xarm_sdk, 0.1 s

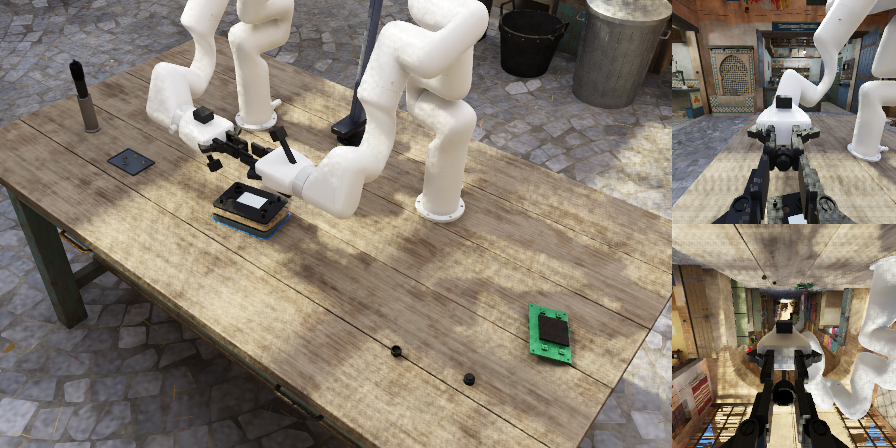R 421 -20 988, 0 100 -1, -100 0 0, 21. L 421 41 990, 0 -100 0, -100 0 0, 30. Camera 1283 988 1878, -59 -48 -65, -63 77 0
right.set_servo_cartesian([421.2, -19.8, 987.8, -157.0, 89.3, -67.0])
right.set_gripper_position(200)
left.set_servo_cartesian([420.7, 40.6, 989.7, 64.2, -89.8, 25.7])
left.set_gripper_position(284)

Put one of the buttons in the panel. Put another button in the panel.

right.set_servo_cartesian([420.1, -26.2, 984.4, -148.9, 83.0, -58.8])
right.set_gripper_position(100)
left.set_servo_cartesian([420.6, 59.9, 989.8, 182.9, -89.9, -93.0])
